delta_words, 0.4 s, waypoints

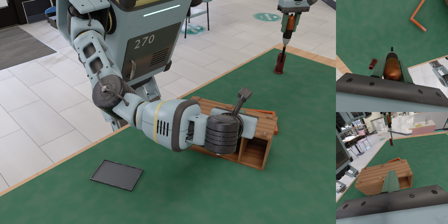R 198 495 687, 41 35 84, 90 -1 -44, 0. L 487 448 1214, 0 100 0, -99 0 -15, 34. Base. Camera 752, 0 58 82, 100 1 0

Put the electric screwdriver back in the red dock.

R down 1 open 1 L right 58 down 10 away 154 tipaway 0 close 10 B500500500
